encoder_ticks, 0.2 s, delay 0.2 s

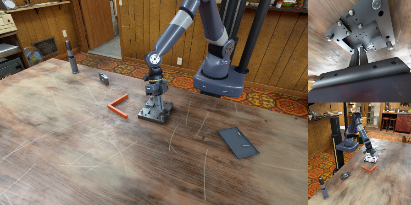R joints 32 45 88 32 47 50, 512 -178 807, 26 28 -92, -95 26 -19, 6. Torso joints 430. Base. Camera 1113 52 1318, -74 -32 -60, -41 91 2
2407,2558,3051,2407,2579,2616,6,430,0,0,2048

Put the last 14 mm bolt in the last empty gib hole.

2408,2560,3053,2410,2577,2610,0,430,0,0,2048
